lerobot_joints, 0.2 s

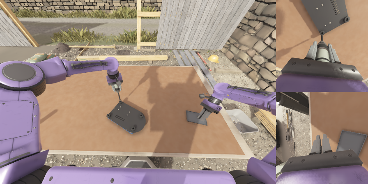R joints 121 57 20 81 -5 -102 114, 398 -409 132, -50 38 -77, 86 16 -48, 10. L joints 116 25 48 80 -36 -80 82, 581 164 202, -1 -1 -100, -34 94 0, 34. Torso joints 768. Base. Camera 127 2 720, 64 1 -77, 2 -100 0
{"right_j1.pos": 120.9, "right_j2.pos": 57.4, "right_j3.pos": 20.5, "right_j4.pos": 81.4, "right_j5.pos": -5.4, "right_j6.pos": -102.3, "right_j7.pos": 113.6, "right_grip.pos": 10, "left_j1.pos": 115.9, "left_j2.pos": 24.6, "left_j3.pos": 48.2, "left_j4.pos": 79.6, "left_j5.pos": -35.9, "left_j6.pos": -79.7, "left_j7.pos": 82.5, "left_grip.pos": 36, "t1.pos": 768.4, "forward.pos": 0.0, "left.pos": 0.0, "turn_left.pos": 0.0}

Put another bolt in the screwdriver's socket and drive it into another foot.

{"right_j1.pos": 123.2, "right_j2.pos": 53.9, "right_j3.pos": 16.5, "right_j4.pos": 83.8, "right_j5.pos": -22.4, "right_j6.pos": -89.7, "right_j7.pos": 120.7, "right_grip.pos": 10, "left_j1.pos": 115.9, "left_j2.pos": 24.7, "left_j3.pos": 48.1, "left_j4.pos": 79.7, "left_j5.pos": -36.1, "left_j6.pos": -79.5, "left_j7.pos": 82.4, "left_grip.pos": 11, "t1.pos": 768.5, "forward.pos": -0.1, "left.pos": 0.0, "turn_left.pos": 0.0}
